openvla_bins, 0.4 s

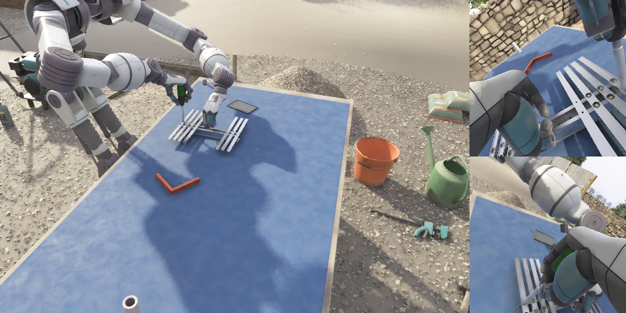R -261 -274 1737, 14 72 67, 78 -50 37, 20, tips 21 37 153, 33 76 155, 8 79 154. L -122 -142 1755, -6 88 48, 30 -44 85, 0, tips 24 -44 133, 27 -72 135, 9 -54 92. Base. Camera 968, 2 -81 -59

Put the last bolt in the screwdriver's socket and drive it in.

128 131 130 128 128 128 11 128 129 128 128 128 128 128 128 128 128 128 128 128 128 128 1 128 128 128 128 128 128 128 128 128 128 128 128
